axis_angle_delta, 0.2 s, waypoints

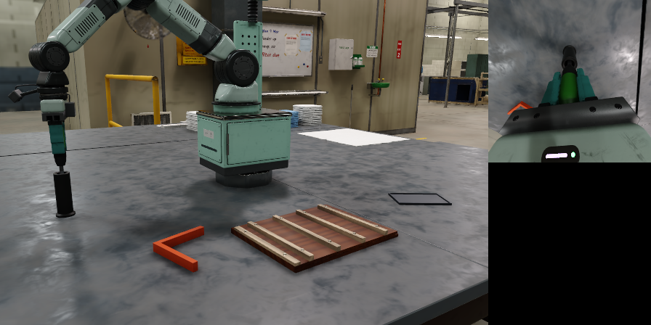R 64 -577 181, 0 1 -100, -98 21 0, 29. Camera 1164 -663 371, -85 48 -22, 50 87 0

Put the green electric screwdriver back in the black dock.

position: -0.1 0.0 -0.9; rotation: -0.83 0.53 0.14 0.2; gripper: 0.0
